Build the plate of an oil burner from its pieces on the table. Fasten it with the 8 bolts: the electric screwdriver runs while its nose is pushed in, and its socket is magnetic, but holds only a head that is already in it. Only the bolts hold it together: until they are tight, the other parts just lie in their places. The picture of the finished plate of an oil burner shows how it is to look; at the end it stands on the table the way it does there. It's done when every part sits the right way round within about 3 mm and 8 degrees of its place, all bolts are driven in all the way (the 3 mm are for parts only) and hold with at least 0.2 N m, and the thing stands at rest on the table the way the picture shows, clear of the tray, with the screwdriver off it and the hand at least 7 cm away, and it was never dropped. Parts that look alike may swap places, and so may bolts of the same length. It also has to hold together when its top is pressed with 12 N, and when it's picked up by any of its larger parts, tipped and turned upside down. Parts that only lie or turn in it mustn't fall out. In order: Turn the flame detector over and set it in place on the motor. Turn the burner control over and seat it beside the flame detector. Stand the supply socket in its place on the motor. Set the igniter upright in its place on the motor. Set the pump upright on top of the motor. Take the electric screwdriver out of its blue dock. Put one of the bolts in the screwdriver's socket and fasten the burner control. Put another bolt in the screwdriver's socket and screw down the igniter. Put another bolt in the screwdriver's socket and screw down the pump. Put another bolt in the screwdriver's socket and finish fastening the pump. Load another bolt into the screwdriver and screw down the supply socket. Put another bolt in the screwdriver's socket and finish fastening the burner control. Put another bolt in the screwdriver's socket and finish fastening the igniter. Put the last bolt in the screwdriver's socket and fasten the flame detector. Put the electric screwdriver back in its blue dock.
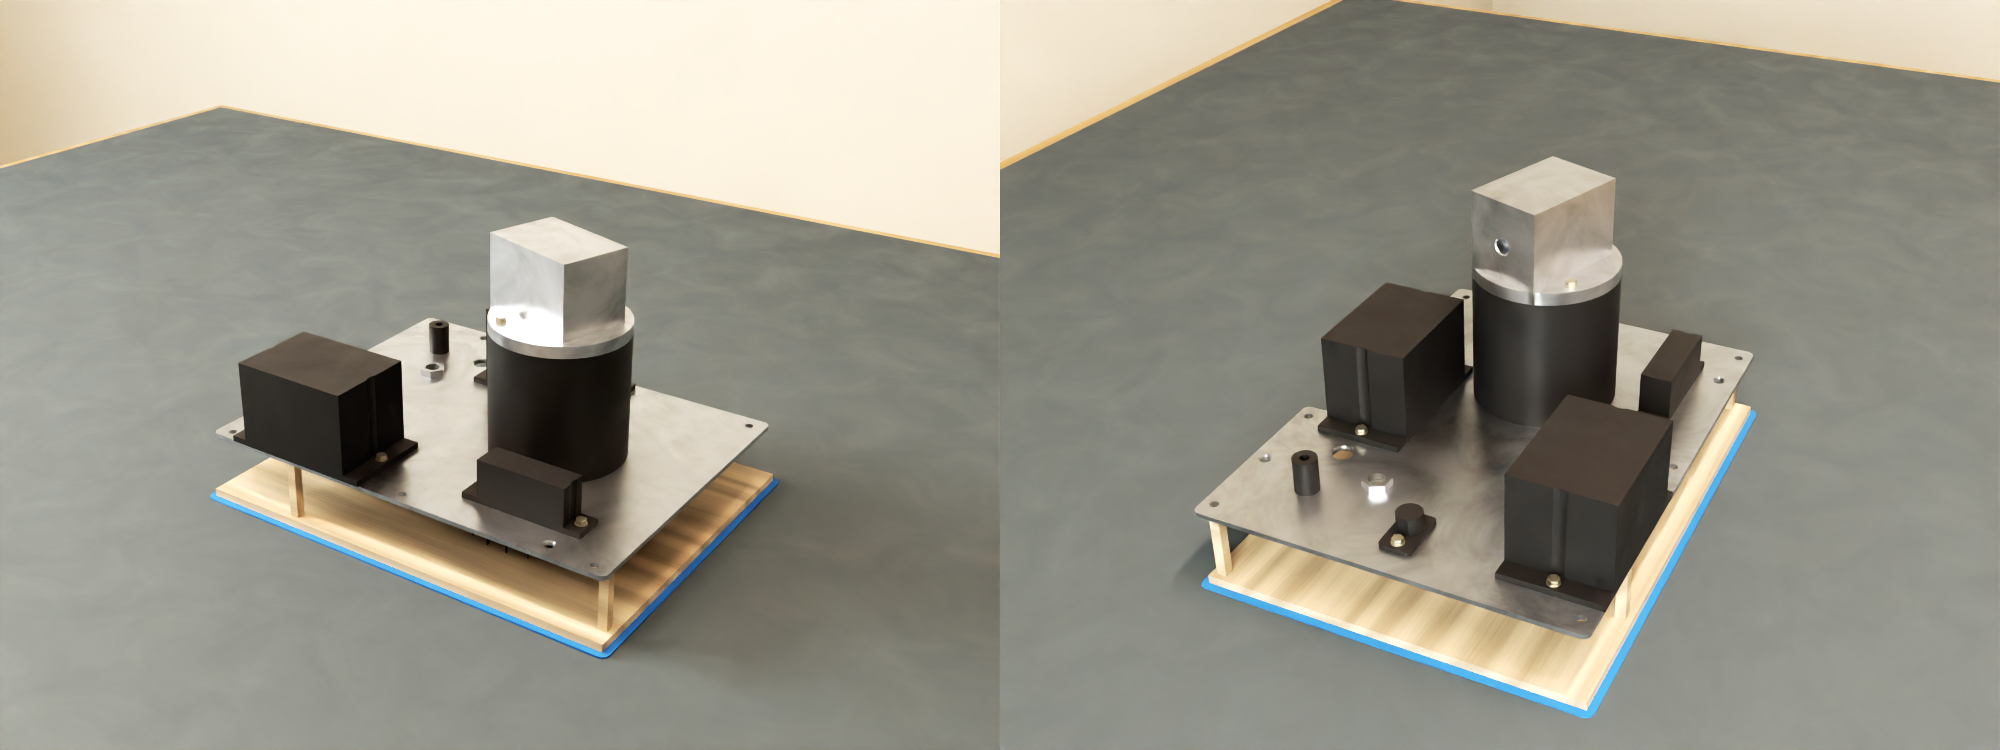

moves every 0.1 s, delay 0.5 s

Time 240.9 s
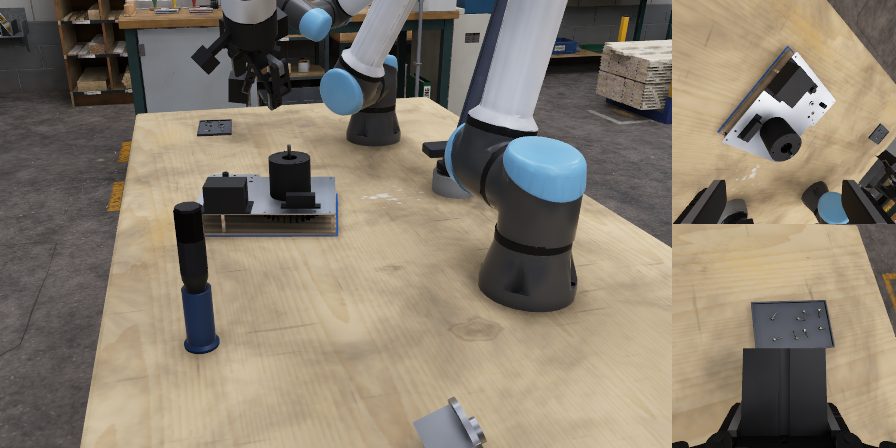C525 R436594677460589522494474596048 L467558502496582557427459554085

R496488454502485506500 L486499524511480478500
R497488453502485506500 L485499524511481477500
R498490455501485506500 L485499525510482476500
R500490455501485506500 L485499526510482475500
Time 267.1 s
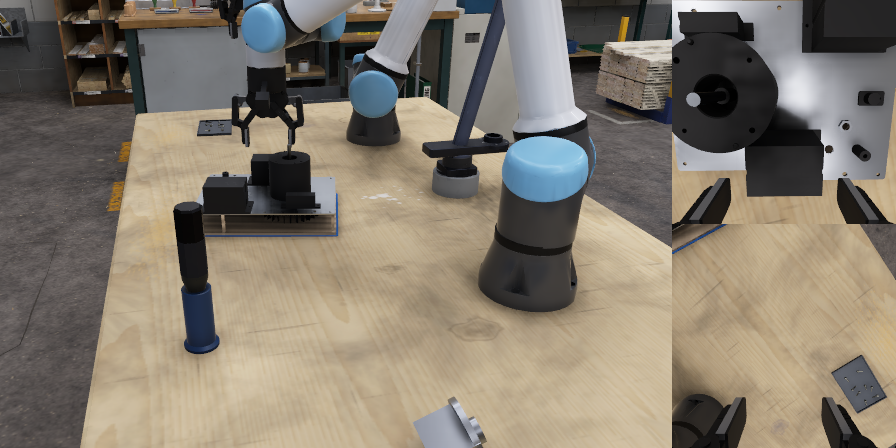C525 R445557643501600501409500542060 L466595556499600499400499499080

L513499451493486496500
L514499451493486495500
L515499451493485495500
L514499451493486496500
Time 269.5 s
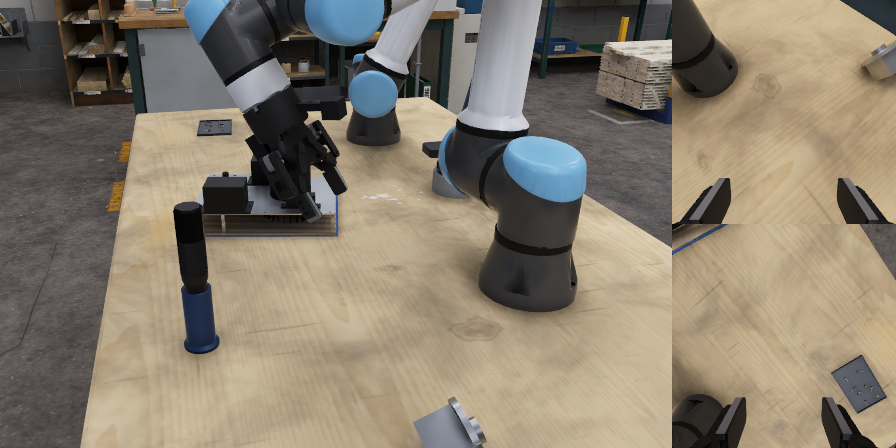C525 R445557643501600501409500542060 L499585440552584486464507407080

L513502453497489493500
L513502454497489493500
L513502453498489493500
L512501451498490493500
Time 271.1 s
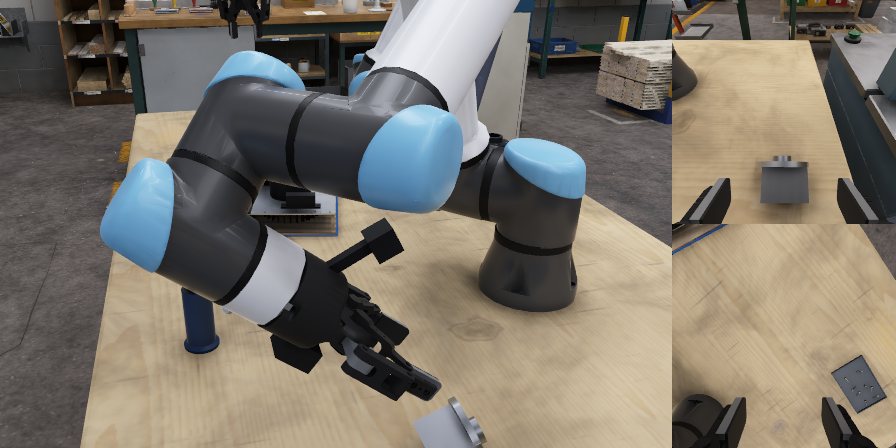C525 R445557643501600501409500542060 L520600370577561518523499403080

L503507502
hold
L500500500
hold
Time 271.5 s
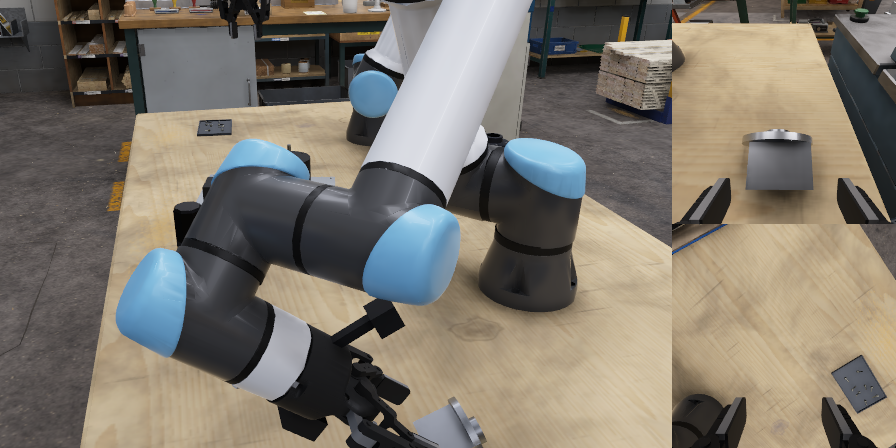C525 R445557643501600501409500542060 L522614370577561518523499403080

hold
hold
hold
hold
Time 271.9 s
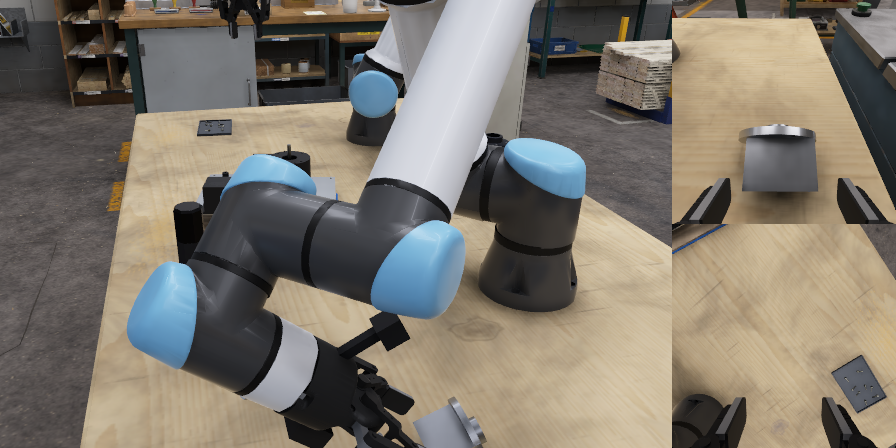C525 R445557643501600501409500542060 L522616370577561518523499403080

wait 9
L500501500
L503503502
L506506503501500499500
L511510504
L515514506
L516512505
L514510504
L509507502
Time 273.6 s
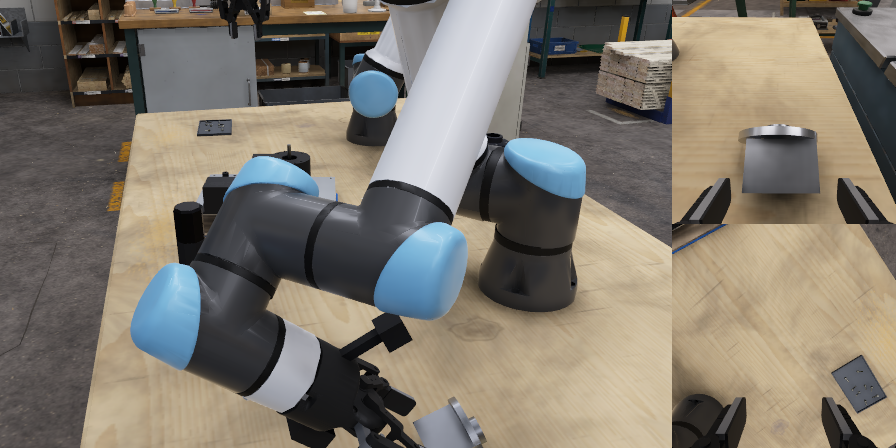C525 R445557643501600501409500542060 L524618371577561518523499403080

L505504501
hold
L500500500500500500500
hold
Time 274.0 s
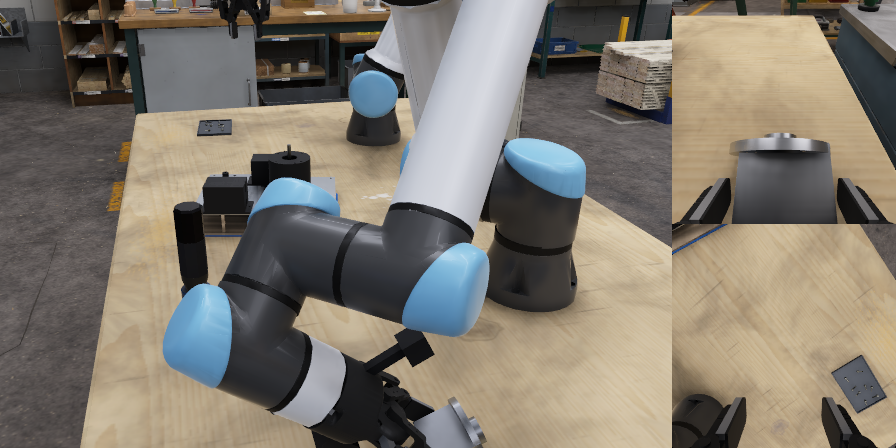C525 R445557643501600501409500542060 L530623373577560518523500403080

hold
L500500500
hold
hold
hold
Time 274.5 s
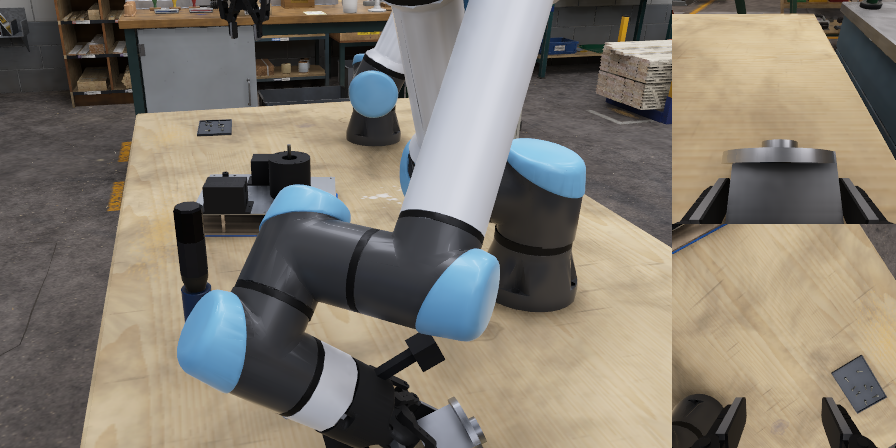C525 R445557643501600501409500542060 L531624373578560518523500403080

L500500500500500500460
L500500500500500500460
L500500500500500500460
L501500500500500500490
L501500500500500500490
L501500500500500500490
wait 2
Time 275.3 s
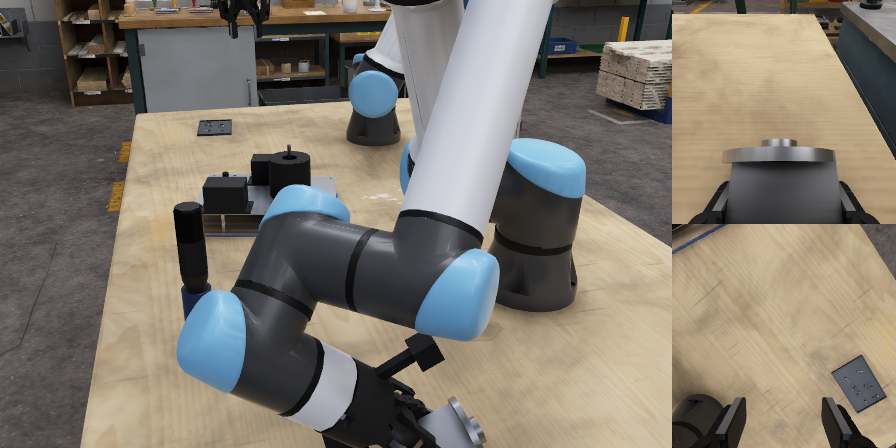C525 R445557643501600501409500542060 L531624373577560519523500403063

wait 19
L500497500
L500492501
L500486503501501500500
L498481509503502502500
L494480519506503504500
L490481529508505506500
L487486539511506508500
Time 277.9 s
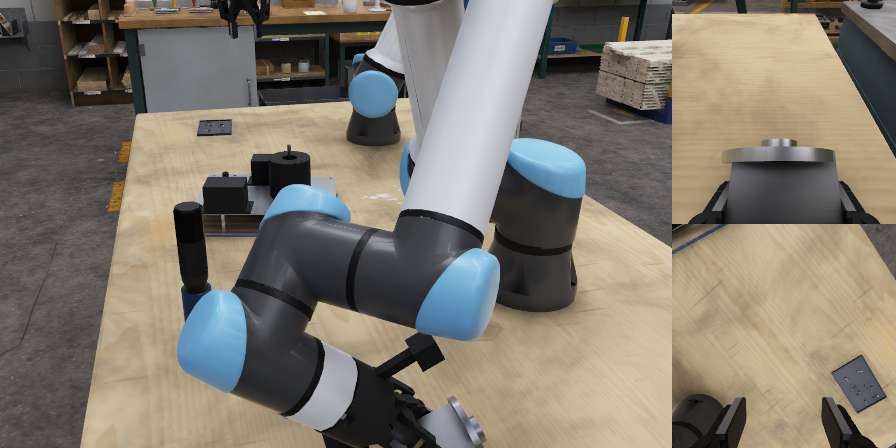C525 R445557643501600501409500542060 L531623373577561519523500403063

L485488543513507510500
L484488545515508511500
L485487544515508512500
L485487544514508512500
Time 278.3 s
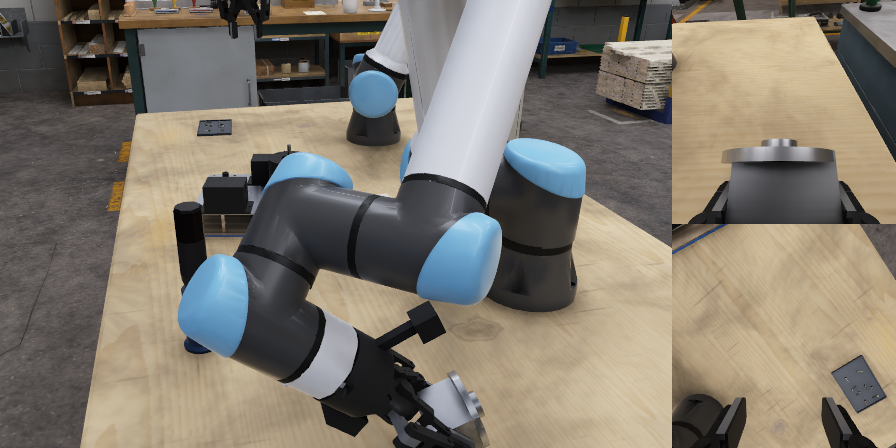C525 R445557643501600501409500542060 L530616379575563519519507402063

L484487545514509512500
L483488546514509511500
L483489545514509511500
L485489546515509512500
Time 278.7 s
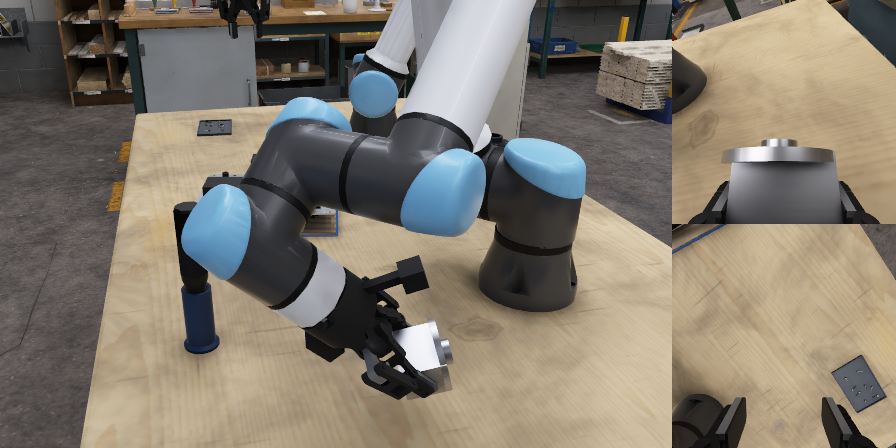C525 R445557643501600501409500542060 L523611398568570523504528404063

L485489547515510512500
L484489547514510512500
L483490547514510512500
L483489545514509512500
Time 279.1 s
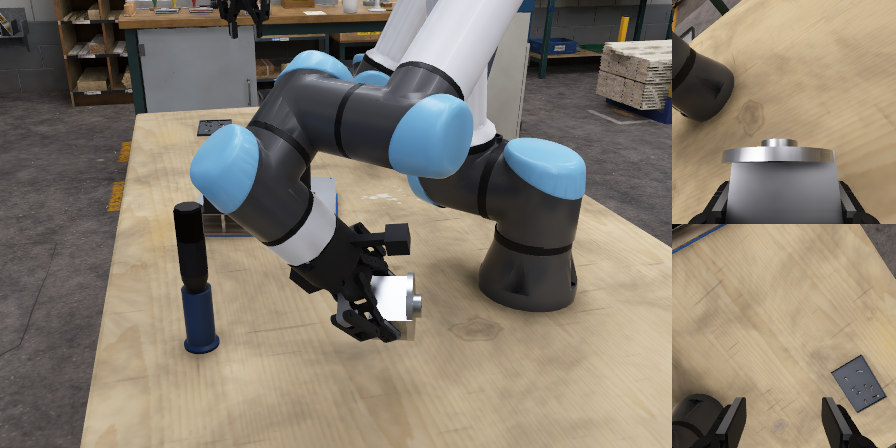C525 R445557643501600501409500542060 L516606418559575529485545412063

L484487544515509512500
L485486545515510512500
L486486546514510512500
L486487547514510513500
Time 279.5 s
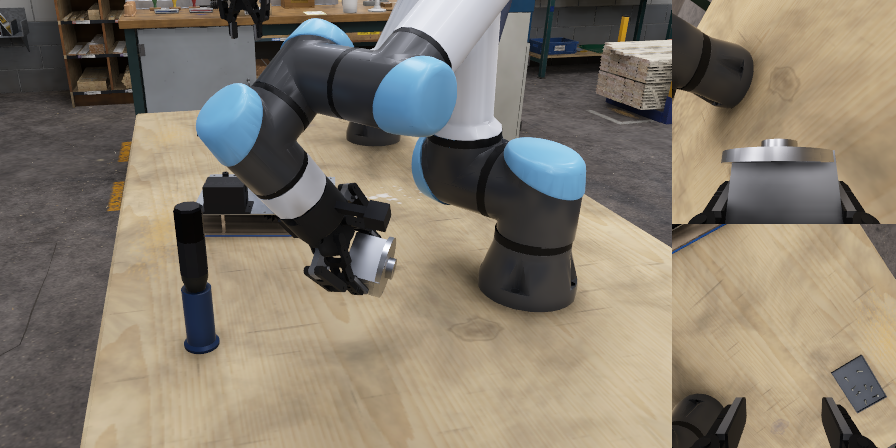C525 R445557643501600501409500542060 L510602436552578535465557426063

L486487546514509512500
L485488546515509512500
L485489545514510513500
L486489546514510513500
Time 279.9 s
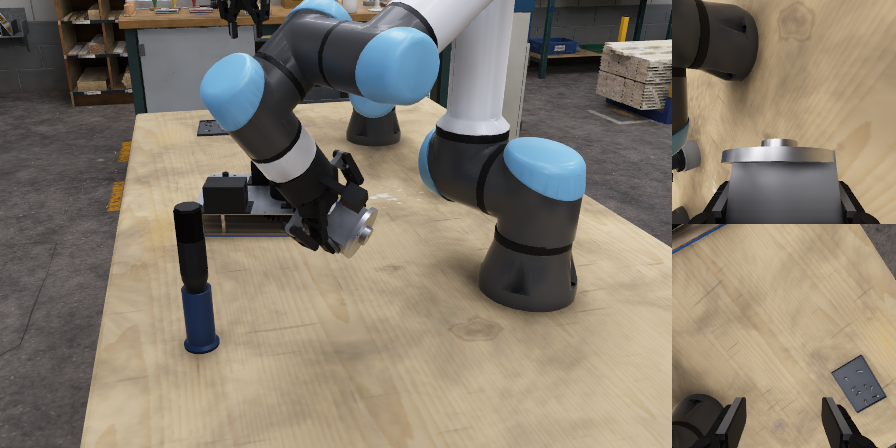C525 R445557643501600501409500542060 L503597459543578545441562448063

L486489546514509513500
L485488546515509513500
L483487546515509513500
L482487545514509513500
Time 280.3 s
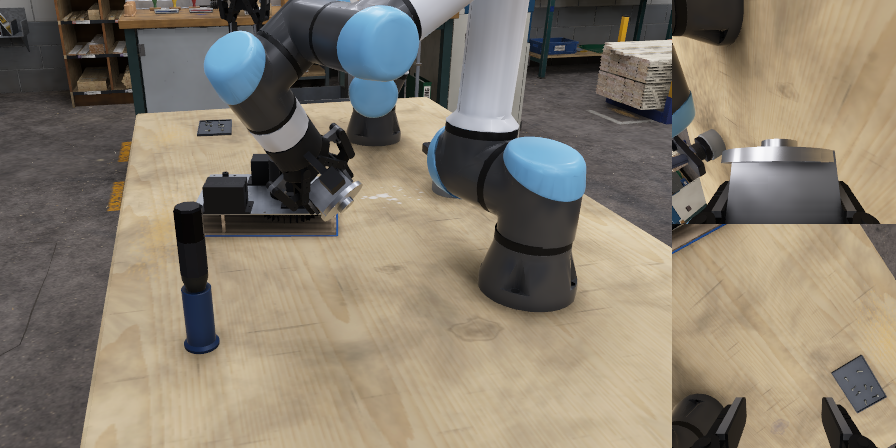C525 R445557643501600501409500542060 L496592479536576554423557471063

L483487544514508513500
L484487545515508513500
L485487545514508513500
L486487545514508513500
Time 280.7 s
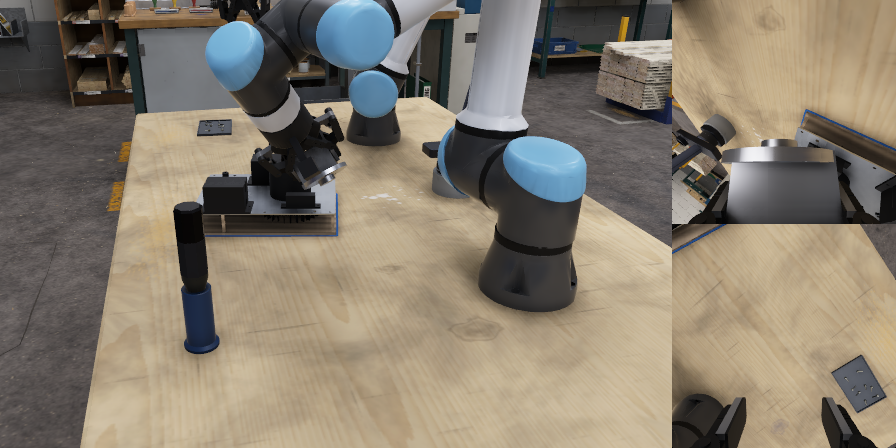C525 R445557643501600501409500542060 L491588497532571562412546492063

L488489542514507512500
L489495536512505511500
L490501529509504508500
L493506518506502505500
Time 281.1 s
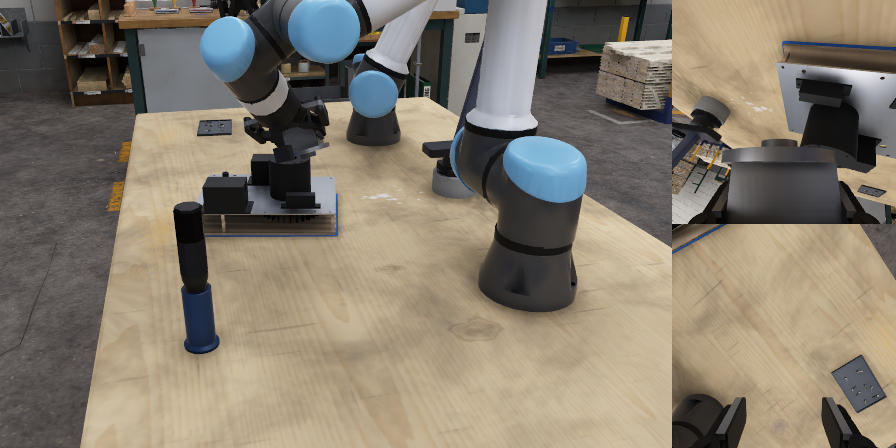C525 R445557643501600501409500542060 L484582517529563572405528513063

L496509509504501503500
L498509503
L498507501
hold
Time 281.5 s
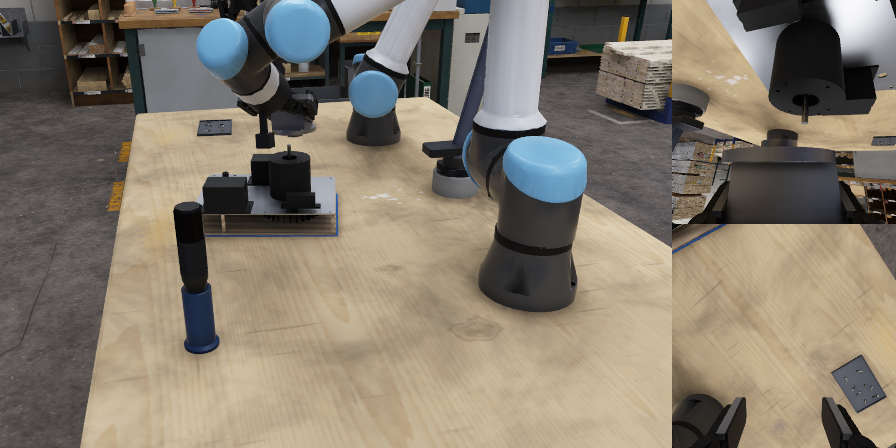C525 R445557643501600501409500542060 L479579537527553580404505529063

L500500500
hold
hold
hold
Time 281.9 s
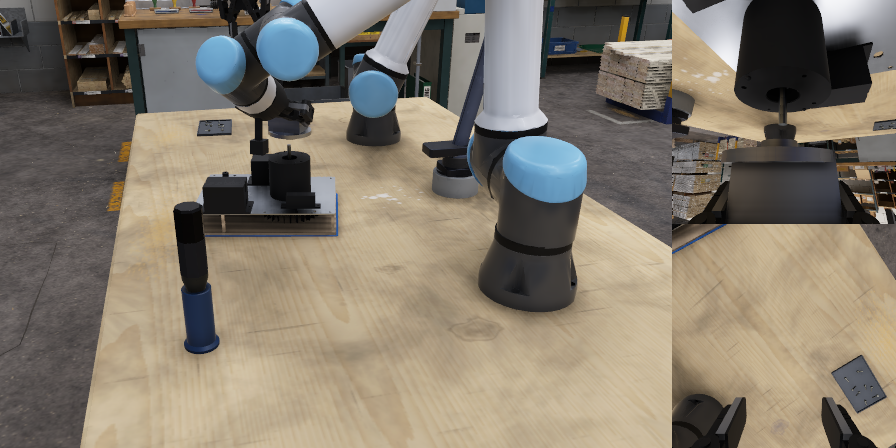C525 R445557643501600501409500542060 L477583541527550582405500531063

hold
hold
hold
hold
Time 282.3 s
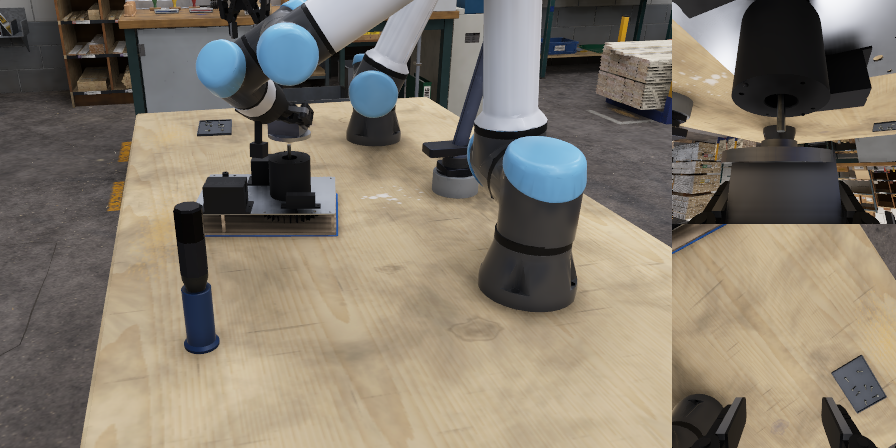C525 R445557643501600501409500542060 L477583541526551582405500531063

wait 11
L500500500
L500502500500499500500
L500503500
L499503500500499501500
hold
L500500500
hold
hold
hold
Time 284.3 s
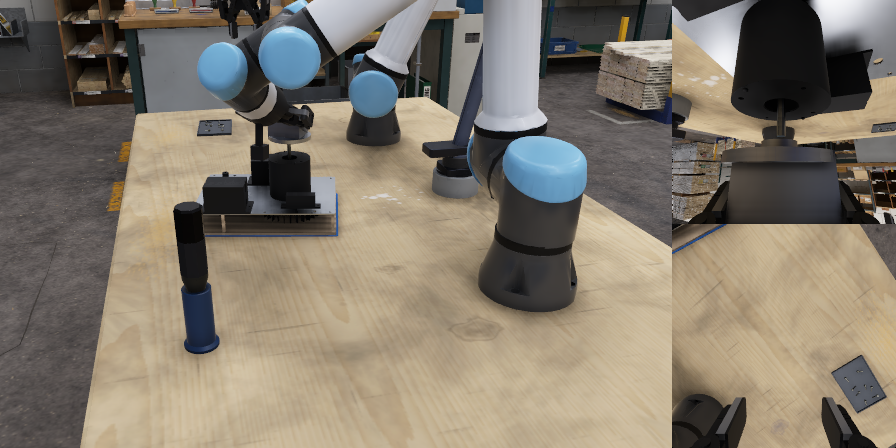C525 R445557643501600501409500542060 L477584541526551582405500530063

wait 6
L500501500
L500503500
L500504500
L500506500
L500499500
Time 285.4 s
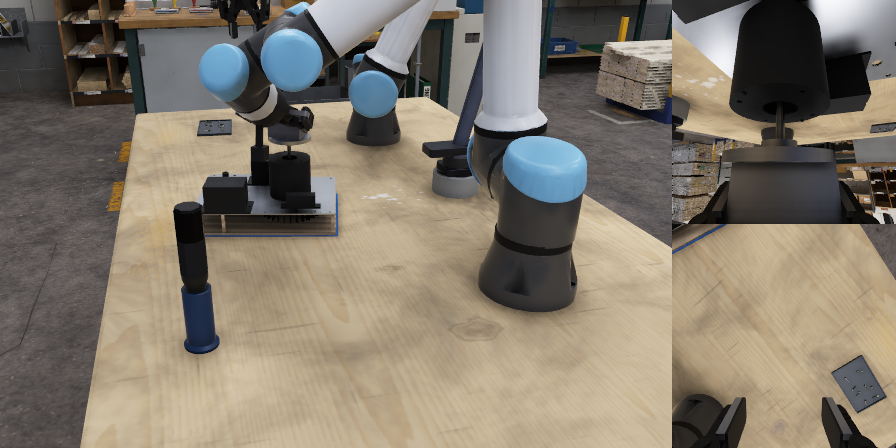C525 R445557643501600501409500542060 L477585541525551582404499530063

hold
hold
hold
hold
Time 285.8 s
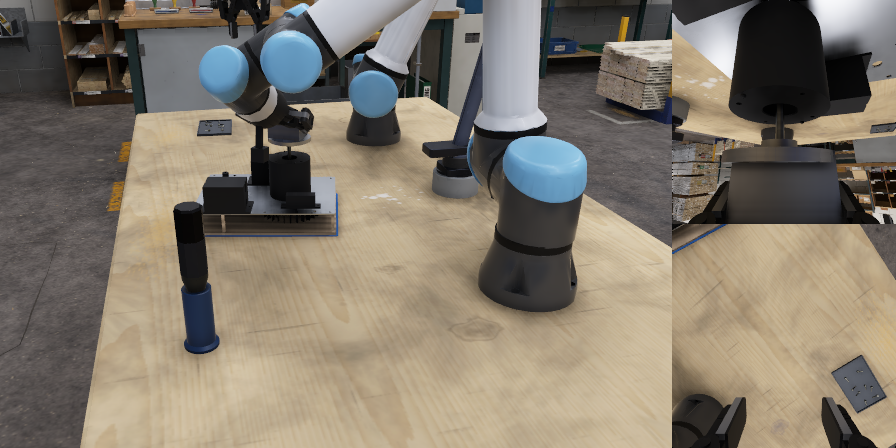C525 R445557643501600501409500542060 L477585542525551583404499530063

hold
hold
hold
L500497500
L500496500
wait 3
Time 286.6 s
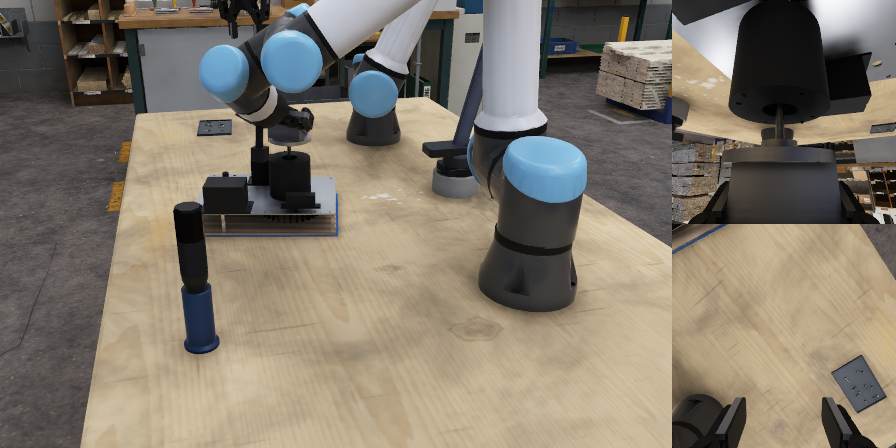C525 R445557643501600501409500542060 L477585542525551582404499530063

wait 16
L499499499
hold
L499499499500501499500
L500500499
L500500499
hold
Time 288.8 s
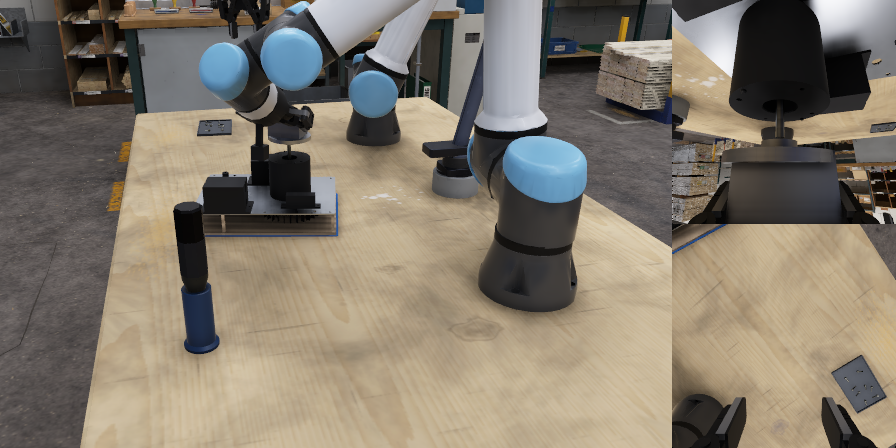C525 R445557643501600501409500542060 L477584542525551582404499530063

hold
hold
hold
hold
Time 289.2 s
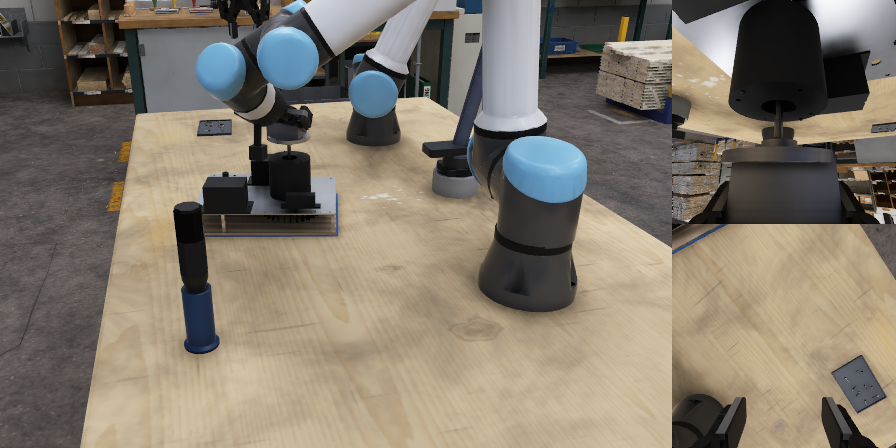C525 R445557643501600501409500542060 L477584541526551582405500530063

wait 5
L500501500
L500503500
L500505500
L500505500
L500505500
L500504500
L500505500
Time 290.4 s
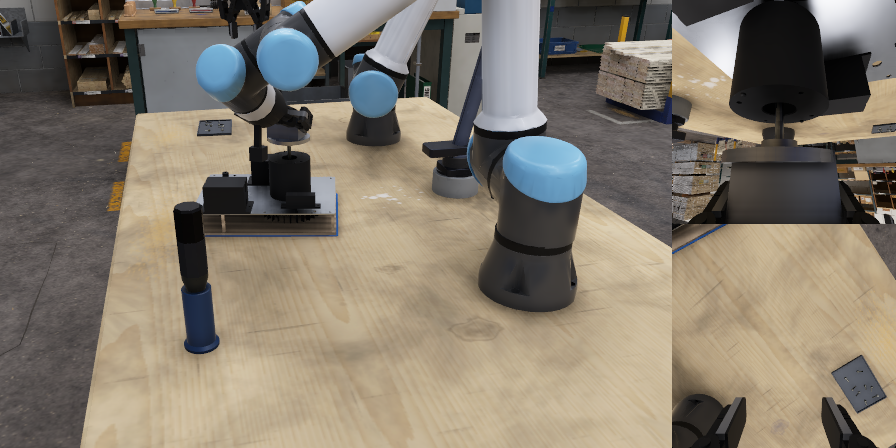C525 R445557643501600501409500542060 L477585541526551582405500530063

L500505500
L500504500
L500504500
L500505500
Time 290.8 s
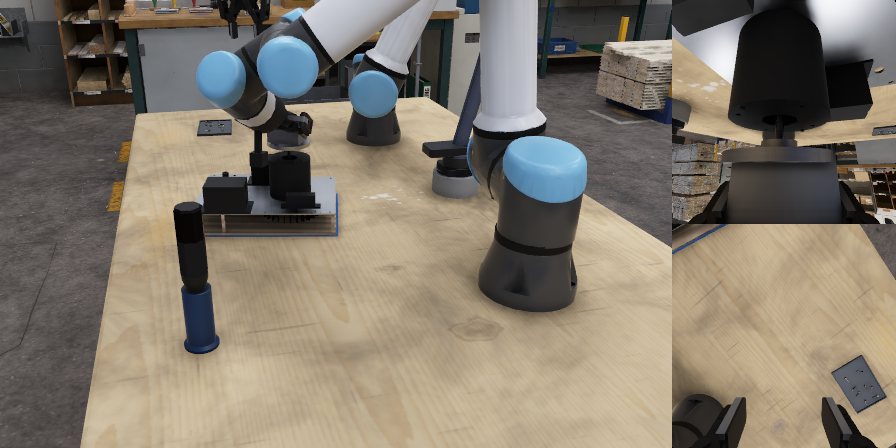C525 R445557643501600501409500542060 L477588541526551582405500530063

L500505500
L500505500
L500505500
L500504500
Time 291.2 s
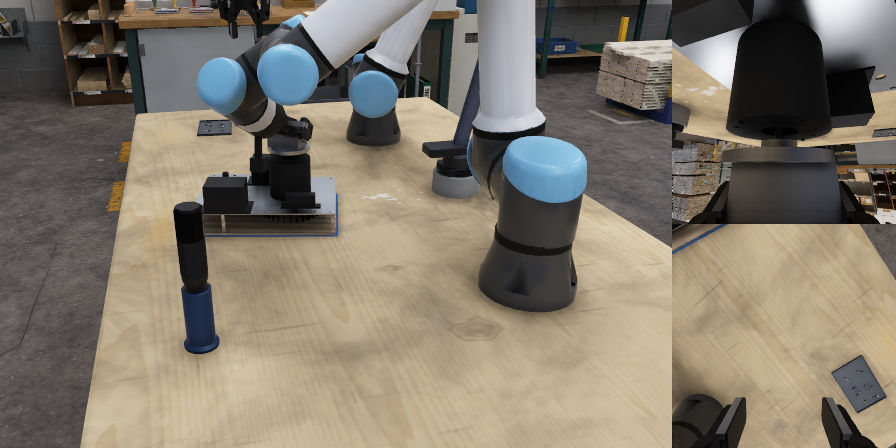C525 R445557643501600501409500542060 L477590541526551582405500530063

L500504500
L500504500
L500503500
hold
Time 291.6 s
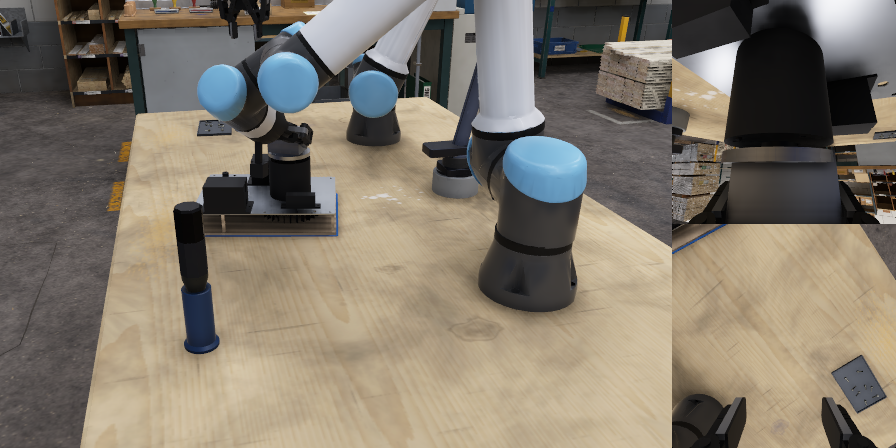C525 R445557643501600501409500542060 L477593541526551582405500530063

L500499500500500500500
hold
hold
hold
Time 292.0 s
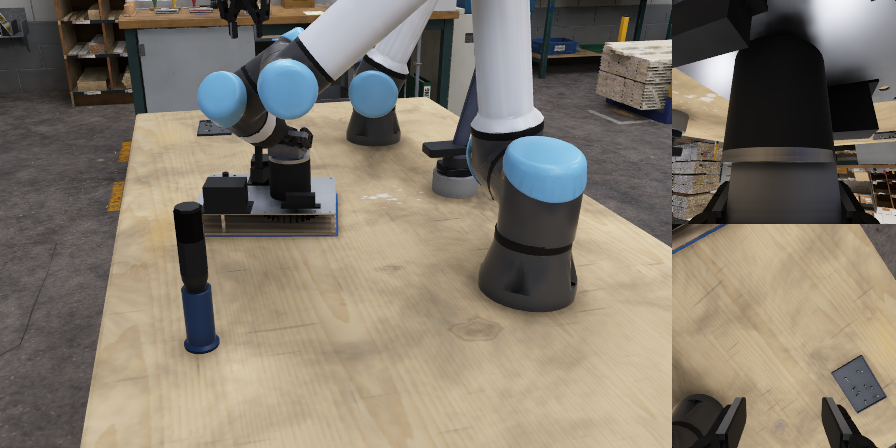C525 R445557643501600501409500542060 L477594541526550583405500530063

hold
hold
hold
hold
L500500500500500500514
L500500500500500500510
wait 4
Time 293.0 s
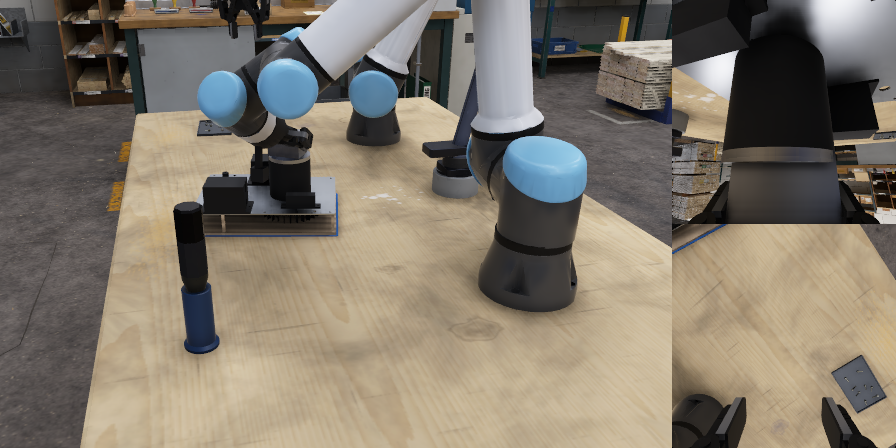C525 R445557643501600501409500542060 L477594541526550583405500530063

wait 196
R499502502500502500500 L500499498
R497505504500504500500 L499498495
R492511508500509500500 L497495491
R486519513500515500500 L494491486
R482526519500520500500 L492488481500501502500
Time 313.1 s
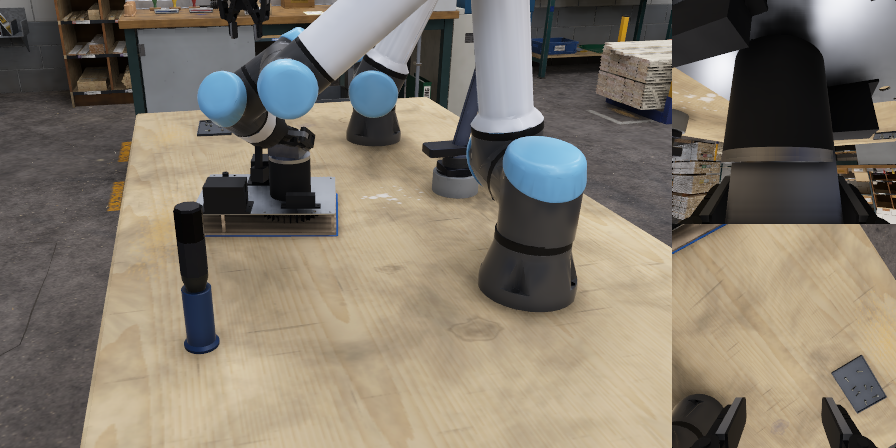C525 R445557643501600501409500542060 L477594541526550583405500530073

R480529524500523500500 L491485476499503504500
R479530526500525501500 L490482471497505508500
R478534527501526501500 L490480466495507512500
R478534527501526501500 L490479463494509515500
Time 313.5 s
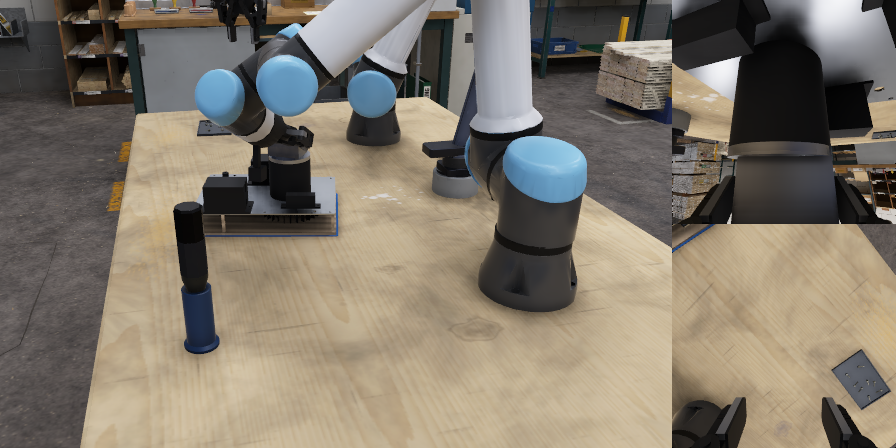C525 R441562647501600501416500554060 L475591537526550583405499530073

R478534527501526500500 L489480460493511516500
R478533526501526501460 L489483458492511516500
R478532525501526501460 L489487457492512516500
R478531525500526501460 L489489456491512516500
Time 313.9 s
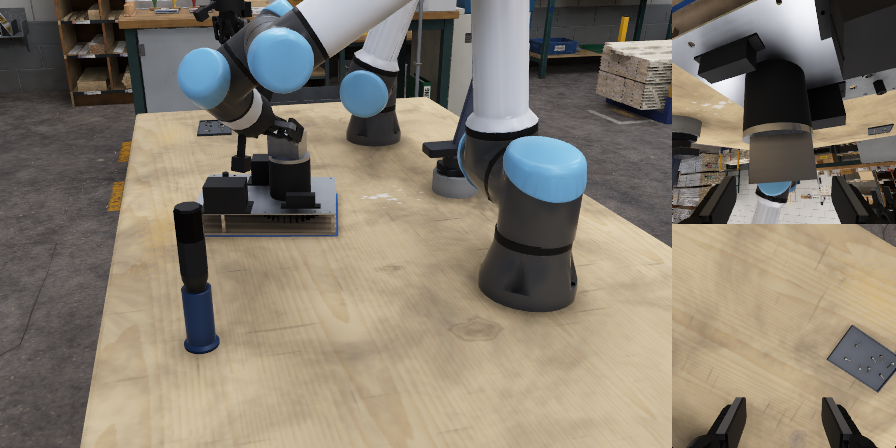C525 R433574656501600500437501578060 L472585526525555580407491535073

R478532526500526501490 L489491454490512515500
R477532526501526501500 L490492453489512514479
R476531525501526501500 L490493454489512513500
R477531522501524501500 L489493454488512513500
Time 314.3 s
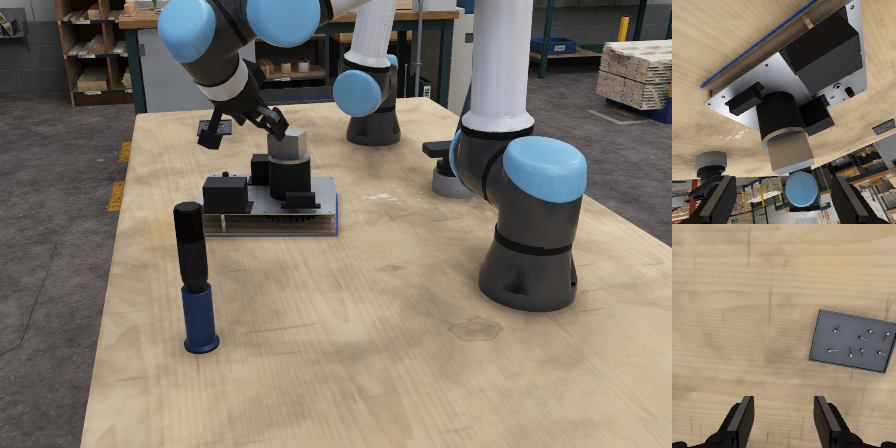C525 R422591669502600501477500597018 L467576506520570568419472552073

R480531518501521501500 L489494455488512511500
R486527513501516501500 L491494457488512510500
R491524509500511501500 L492495456488512509500
R494519506500506501500 L494494456488511508500
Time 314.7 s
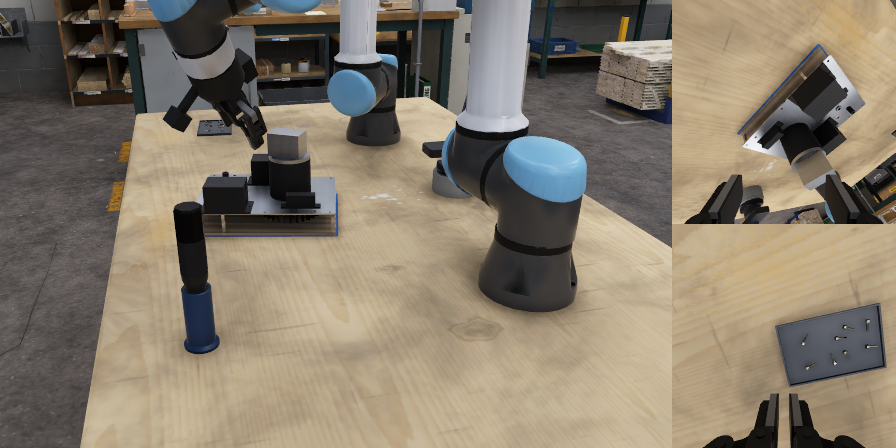C525 R414603679502600500512500599008 L463573488515582556434466567051

R497513503 L495494455487511507500
R499507501 L496494454486511507500
L496496455487511506500
L496499455487511505500
